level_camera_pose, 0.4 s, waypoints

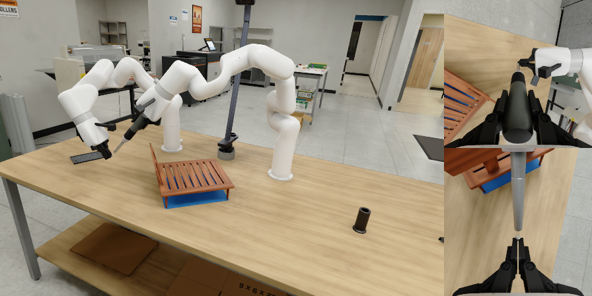R -458 480 1035, 50 86 -8, -17 0 -99, 2. L -298 323 1007, -63 77 10, -73 -63 26, 32. Camera 646, 2 38 92, 100 -5 0
R386620509550586492483500401002 L425581502437577510427437526032

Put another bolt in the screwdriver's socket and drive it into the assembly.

R387617508550586492483500401000 L426581502437577510427437526000
